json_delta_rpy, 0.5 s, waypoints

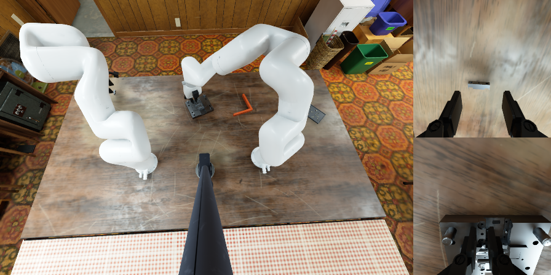R 450 51 47, 1 1 -100, 38 -92 0, 16. L 561 598 65, 0 0 -100, -99 -16 0, 56. Camera -104 -3 782, 36 -2 -93, -5 -100 0

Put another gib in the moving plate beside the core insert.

{"right": {"position": {"x": -0.2, "y": -0.1, "z": 0.2}, "rotation": {"roll": -0.4, "pitch": 0.4, "yaw": 0.0}}, "left": {"position": {"x": 3.8, "y": -4.2, "z": -18.0}, "rotation": {"roll": 0.0, "pitch": 0.0, "yaw": -2.8}, "grip": 0.58}}
